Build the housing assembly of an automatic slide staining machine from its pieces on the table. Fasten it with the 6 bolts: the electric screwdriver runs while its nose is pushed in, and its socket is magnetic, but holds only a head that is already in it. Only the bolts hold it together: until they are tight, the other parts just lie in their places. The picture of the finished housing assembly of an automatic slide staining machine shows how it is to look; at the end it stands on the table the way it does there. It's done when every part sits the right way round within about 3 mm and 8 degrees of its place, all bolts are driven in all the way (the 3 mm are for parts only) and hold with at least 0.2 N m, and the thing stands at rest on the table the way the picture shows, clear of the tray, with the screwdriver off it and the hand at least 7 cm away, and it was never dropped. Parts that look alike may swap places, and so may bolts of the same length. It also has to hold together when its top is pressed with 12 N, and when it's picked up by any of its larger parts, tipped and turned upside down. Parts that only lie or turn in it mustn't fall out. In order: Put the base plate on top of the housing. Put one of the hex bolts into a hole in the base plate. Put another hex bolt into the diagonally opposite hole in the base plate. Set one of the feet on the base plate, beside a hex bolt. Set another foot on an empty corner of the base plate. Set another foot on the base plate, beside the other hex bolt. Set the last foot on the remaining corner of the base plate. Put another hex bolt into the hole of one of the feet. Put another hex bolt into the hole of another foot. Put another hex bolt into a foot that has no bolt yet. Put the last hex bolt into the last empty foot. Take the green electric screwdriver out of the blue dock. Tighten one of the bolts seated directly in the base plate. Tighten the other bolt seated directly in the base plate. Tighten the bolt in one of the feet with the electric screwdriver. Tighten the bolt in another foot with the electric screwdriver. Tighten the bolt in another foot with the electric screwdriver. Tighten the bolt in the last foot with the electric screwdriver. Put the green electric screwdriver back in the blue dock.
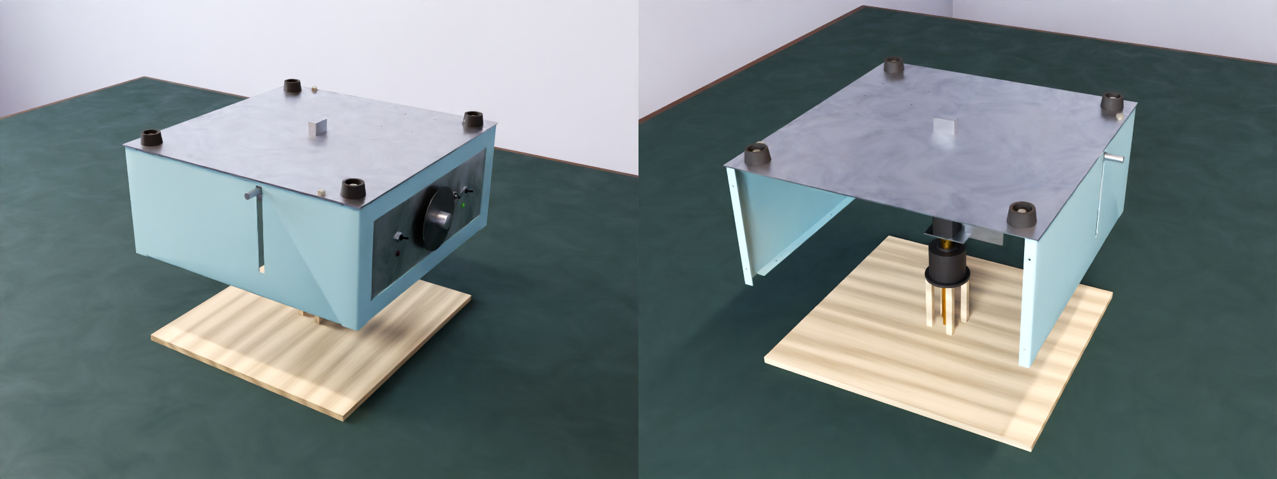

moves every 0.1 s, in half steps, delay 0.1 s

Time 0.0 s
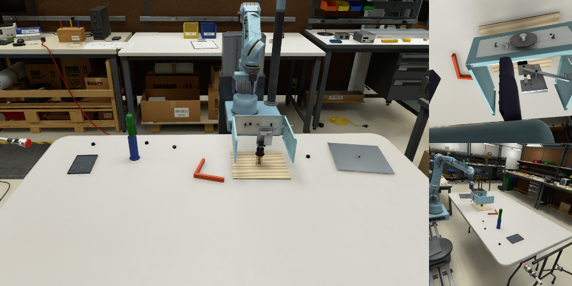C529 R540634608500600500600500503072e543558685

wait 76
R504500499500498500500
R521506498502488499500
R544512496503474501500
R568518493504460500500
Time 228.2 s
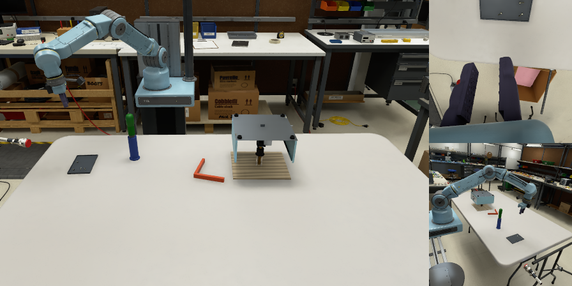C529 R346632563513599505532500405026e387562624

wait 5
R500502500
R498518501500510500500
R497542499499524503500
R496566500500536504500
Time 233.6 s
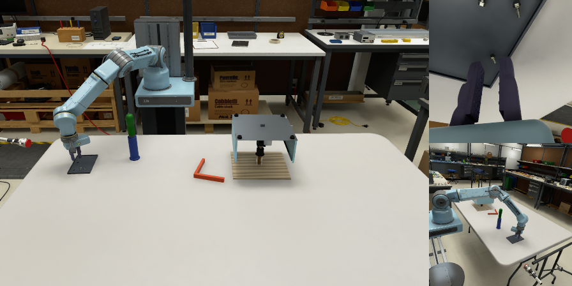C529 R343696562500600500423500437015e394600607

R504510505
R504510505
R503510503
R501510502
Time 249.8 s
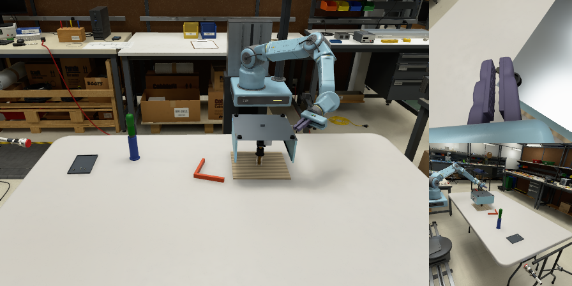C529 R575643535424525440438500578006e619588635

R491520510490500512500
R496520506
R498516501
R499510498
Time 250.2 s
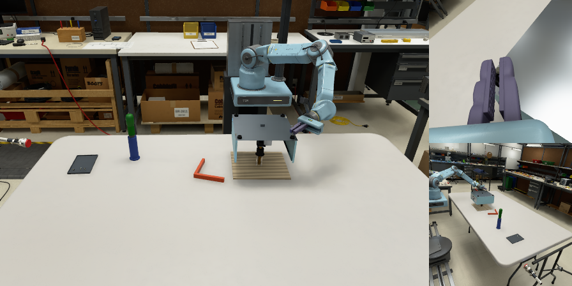C529 R574647536423518439438500578006e622595636

hold
hold
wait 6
R501502502
hold
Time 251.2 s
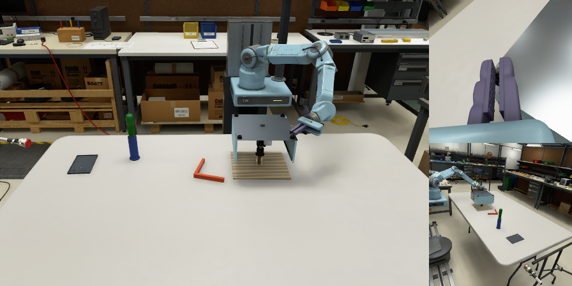C529 R574648536423519439438500578006e622595636

R500502500
R500502500
R500504500
hold
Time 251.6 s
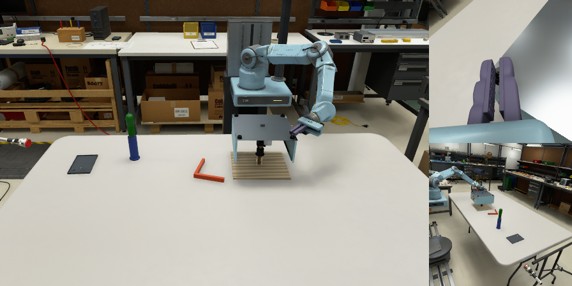C529 R574648536423518439438500578006e622596636

R499504498
hold
R500502500
R500502500
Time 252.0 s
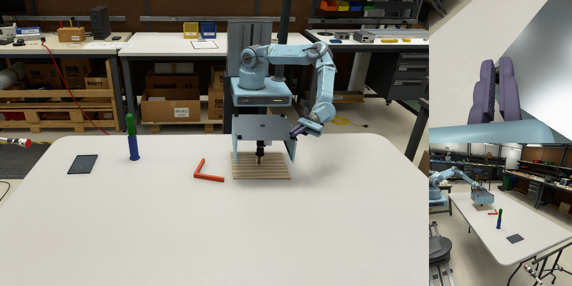C529 R574649536423519439438500578006e622596636

hold
R500502500
hold
hold
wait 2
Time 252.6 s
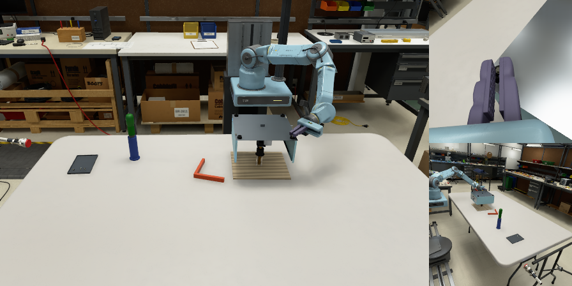C529 R574649536423518439438500578006e622596636

hold
hold
hold
hold
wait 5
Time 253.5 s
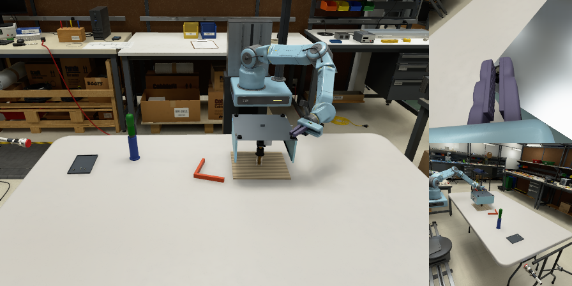C529 R574649536423518439438500578006e622596636

hold
hold
hold
hold
hold
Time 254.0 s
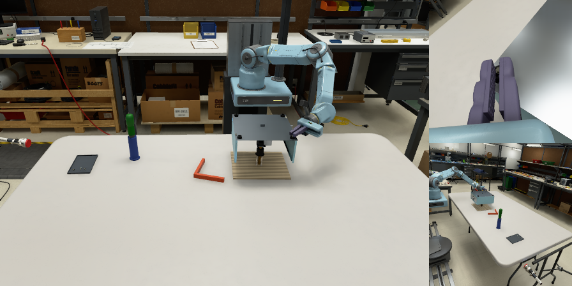C529 R574649536423518439438500578006e622596636

hold
hold
hold
hold
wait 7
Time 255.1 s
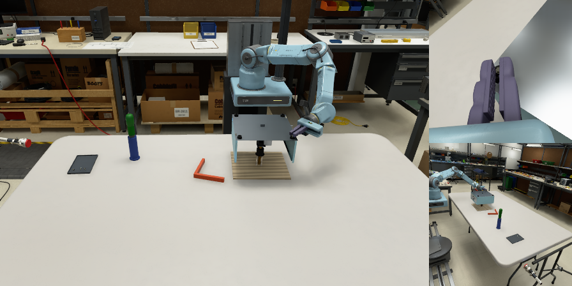C529 R574649536423518439438500578006e622596636

hold
hold
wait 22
R500498500500500500514
R500498500500500500506
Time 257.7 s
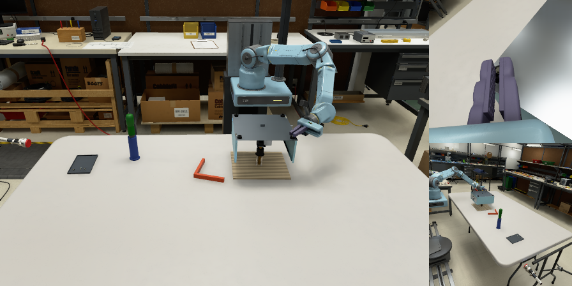C529 R574649536423519439438500578006e622596636

R502500499
hold
R500500500
R499492503
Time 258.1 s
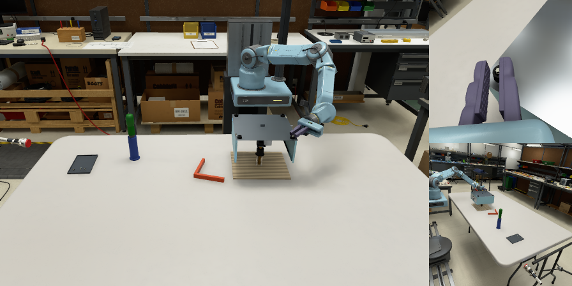C529 R574649536423519439438500578012e622596636

R500480506
R497464510503494497500
R495454515508486493503
R485466516511480489500
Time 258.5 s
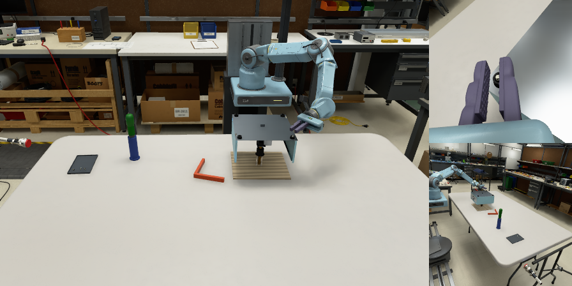C529 R573642538427522435434499575016e623588639

R476488511512478487500
R473500508512478487500
R476502511513478489500
R480504510512482491500e536540521
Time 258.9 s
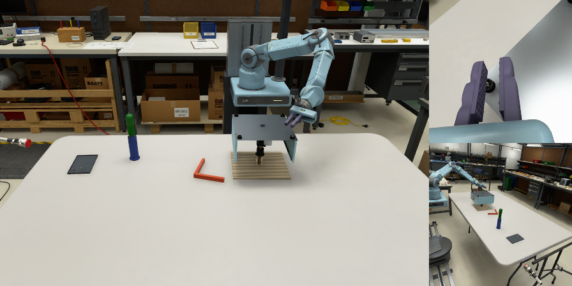C529 R568641540441535427422500563015e625583643

R482504509510488492500
R486502508507492495505
R488500507507490495500
R489502506509486495500
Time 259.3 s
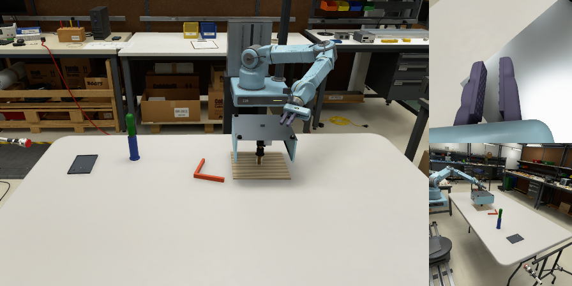C529 R564641542449542425417499556020e634601647

R487502505510484492500e504544494
R483502506510484492500
R479504506511482494500
R474504510515480494500
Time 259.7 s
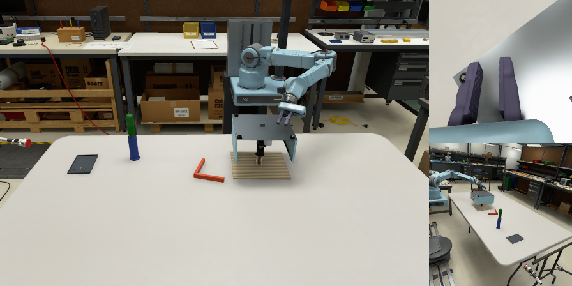C529 R561642544461550423411500545020e633607645

R474502510517478494500
R474502510516478492503
R466504513521472492500
R453506518529464491504
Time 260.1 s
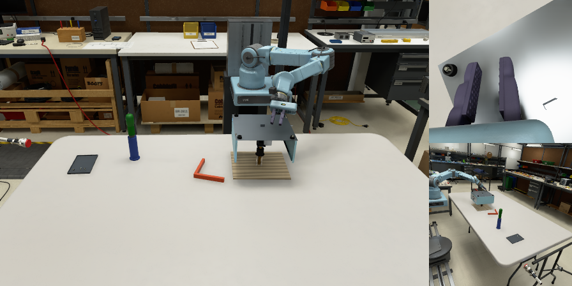C529 R555643546478562425404499528024e626600638

R448506520534458493500
R451504519533458496500
R463504516529466498500
R475504512521476498500
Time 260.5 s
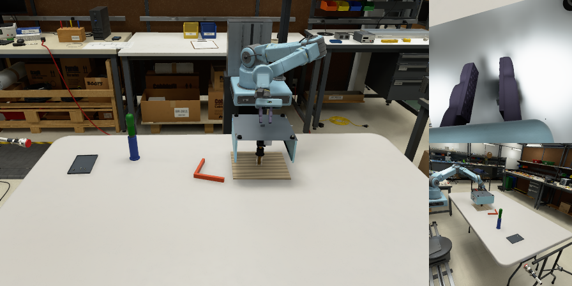C529 R544644550500579438400499499026e609584628

R486502508513486499500
hold
hold
hold
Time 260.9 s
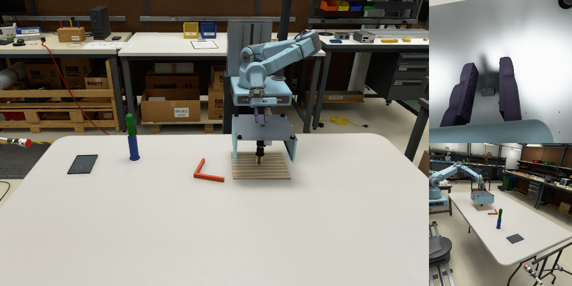C529 R543644551504582443400500493026e605581627

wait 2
B500498500
B500493500
B500487500
B500481500
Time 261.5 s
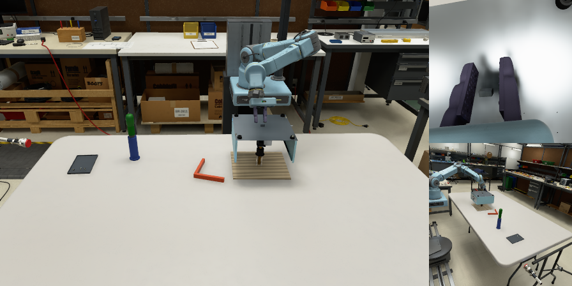C529 R540644551504582443400500493026e602581627

B500476500
B500471500
B500466499
B500462499
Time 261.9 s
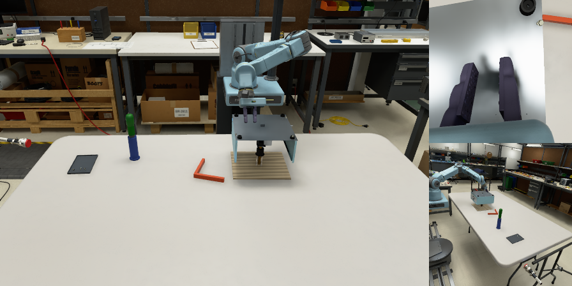C529 R527644551504582443400500493026e589581626

B500457500
B500452500
B500448499
B500445499
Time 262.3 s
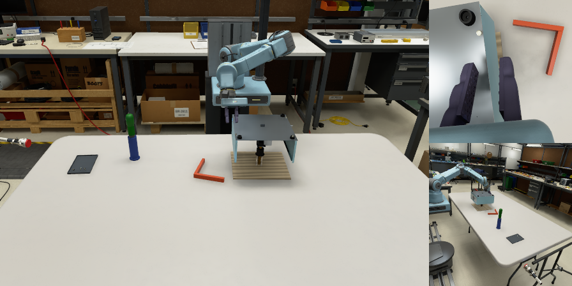C529 R506644550504582443400500493026e568581626

B500442500
B500439500
B500436499
B500433499
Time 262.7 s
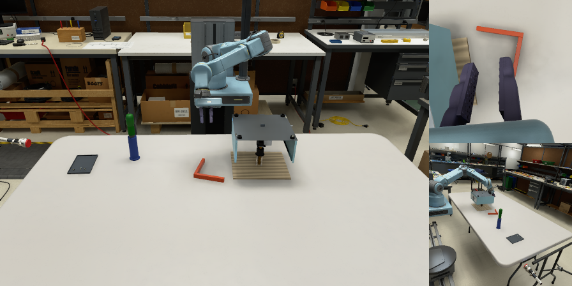C529 R480644550504582443400500493026e541581625

B500431500
B500430500
B500429499
B500429499
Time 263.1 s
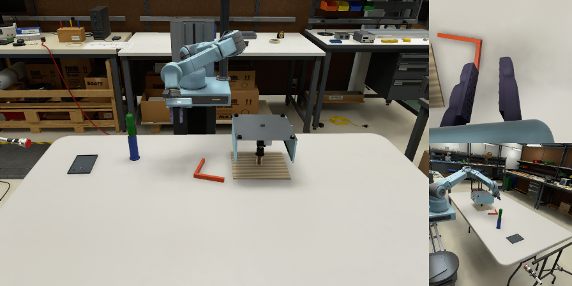C529 R448644549504582443400500493026e510581624

B500430499
B500429499
B501430499
B501431500
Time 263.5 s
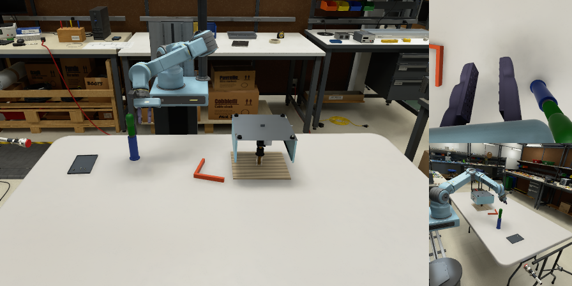C529 R417644548503582443400500494026e479581623

B500433500
B500435500
B500437499
R500500500 B500440499
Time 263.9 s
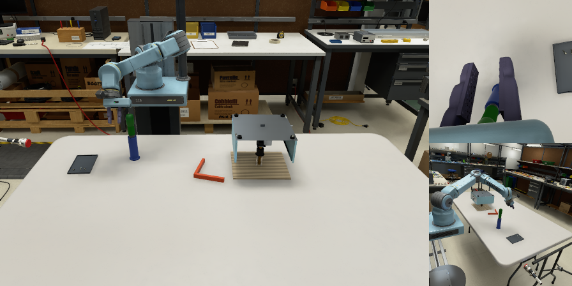C529 R387644548503582443400500494026e450581623

B501444499
B501447500
B500452500
B500454500
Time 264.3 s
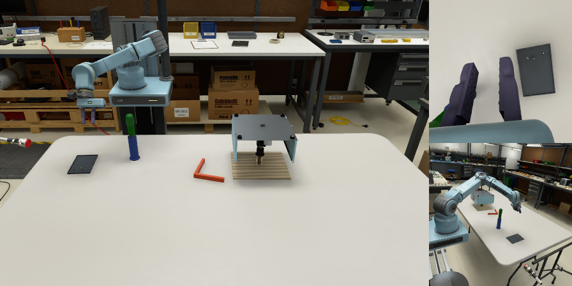C529 R364644547503582443400500494026e426581622

B500459499
B501463499
B501469500
B500474500
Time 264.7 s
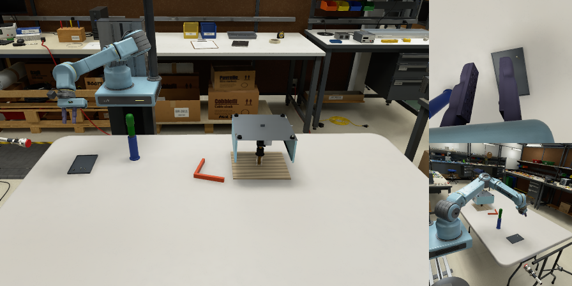C529 R347644546503582443400500494026e410581621

B500479500
B500484500
B500490500
hold
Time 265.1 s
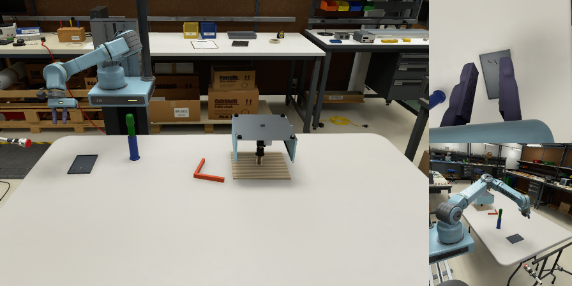C529 R340644547503582443400500494026e402581621

hold
hold
hold
hold
hold
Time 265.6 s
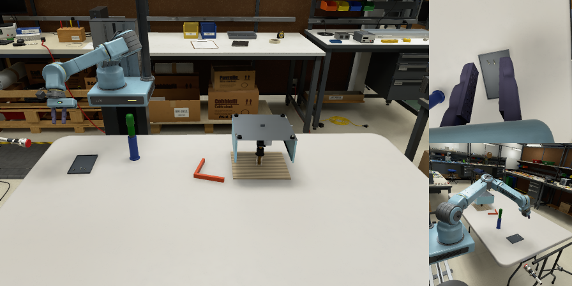C529 R340644546503582443400500494026e402581621

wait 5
R500504500502498499500
R502522499507488502500
R504544500516478502500
R504568500523470504500
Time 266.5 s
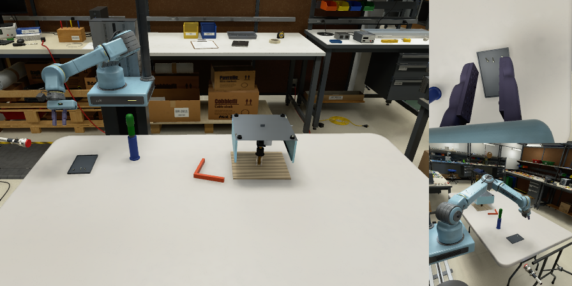C529 R340649546507585449401500485026e399582619

R506584498528464506500
R505592496531460509500e465554464
R505596496532458511500
R506598500529460515500
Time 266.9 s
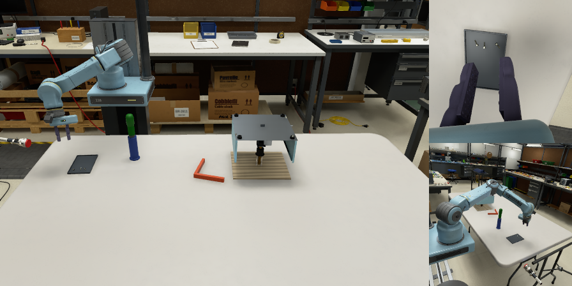C529 R341669546513595473410500457026e392593612

R508598503527460515500
R510592503525462516500e490578485
R509584501522466517500
R506566500516472515500
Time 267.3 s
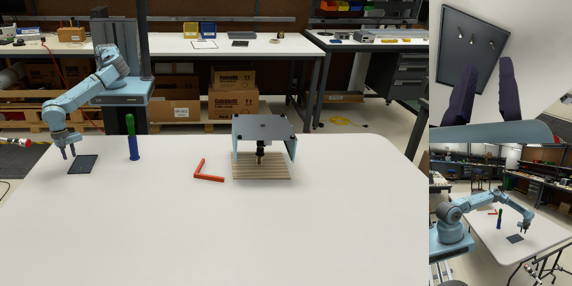C529 R343689546505600494426500433026e389609608

R504548500511480511500
R500526500507490506500
hold
hold
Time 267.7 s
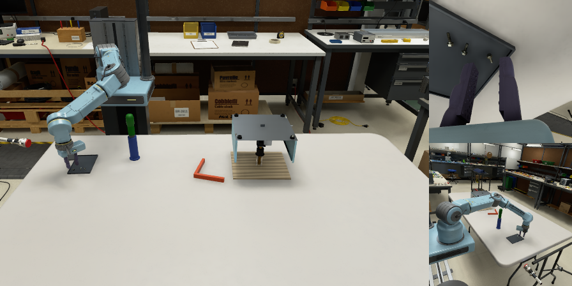C529 R344695546500600500432500426026e388615608

hold
hold
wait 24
R500500500500500500493
R503504501500498500500
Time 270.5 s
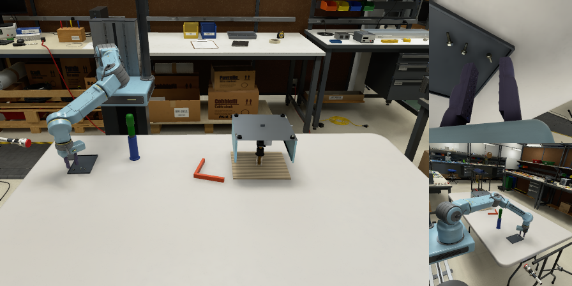C529 R343695546500600500432500426019e388615608

R506506504
R506508504500498500500
R506508504500496500492
R506508504
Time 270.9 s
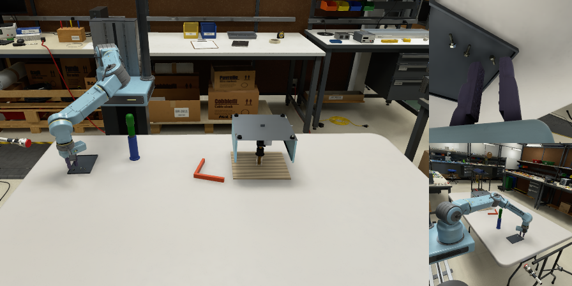C529 R345697547500600500434500425009e389615608

R506508504500498500500
R506510504
R503510501
R502510499
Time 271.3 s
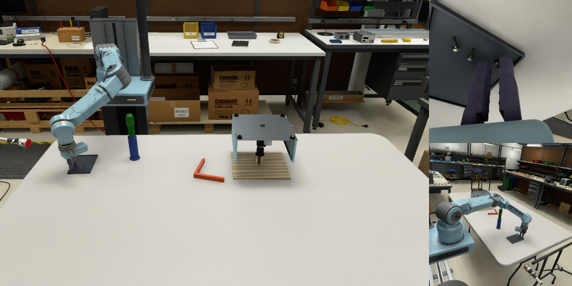C529 R346699548500600500435500424011e390616608

R500510500
R501508502
R501504502
R503502503
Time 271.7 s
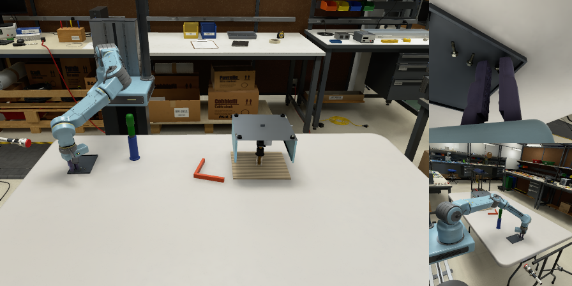C529 R346701548500600500435500424011e390617608

hold
R500502500
R500502500
R500504500
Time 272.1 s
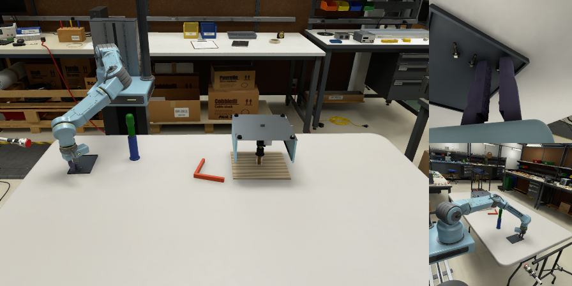C529 R346701548500600500435500424011e390617608

R500504500
R498506501
R500506500
R500508500
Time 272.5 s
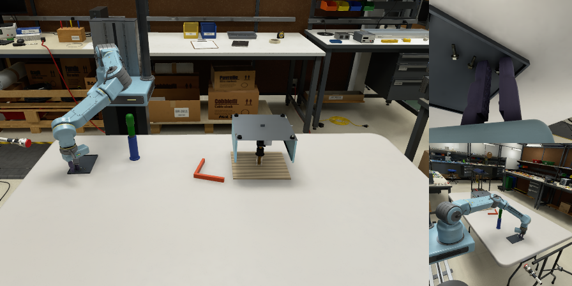C529 R346702548500600500435500424011e390618608

R500500500
R500498500
hold
hold
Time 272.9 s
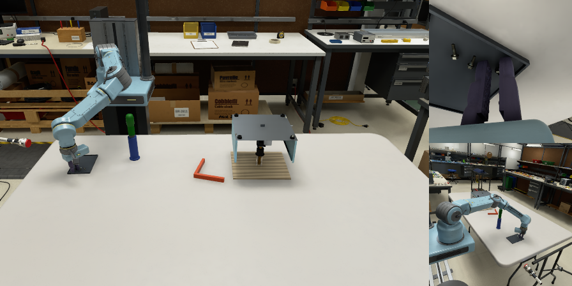C529 R346701548500600500435500424011e390618608

R500500500
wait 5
R502498499
hold
R502500499
R500500500500498500489
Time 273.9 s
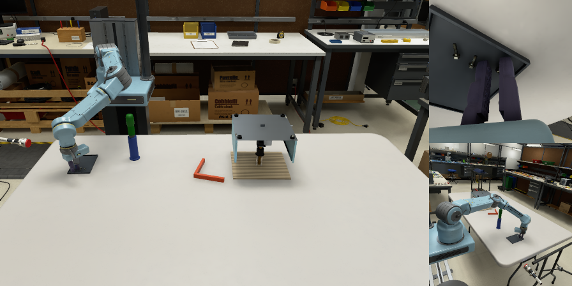C529 R346701548500600500435500424011e390617608

R500500500
hold
hold
hold
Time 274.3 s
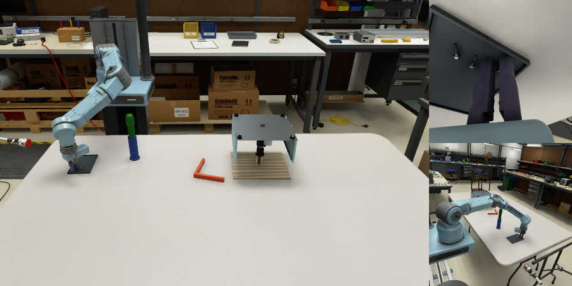C529 R346701548500600500435500424006e390617608

hold
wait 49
R500496500
R502486499
R502478499
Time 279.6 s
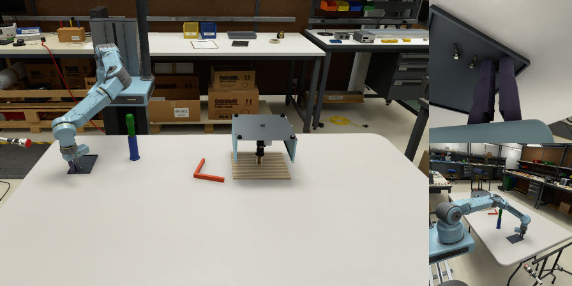C529 R346701548500600500435500424006e390616608

R502478499
R504480499
R516472498497498497500
R535458497493494492500
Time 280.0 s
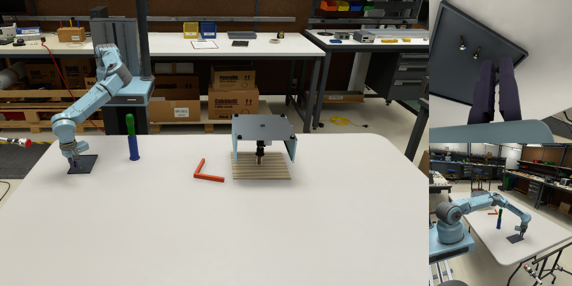C529 R347696548501600500435500424006e392612609

R561446498489490487500
R580440495487486482500e536440523
R581440495486486480500
R579442493486486480500
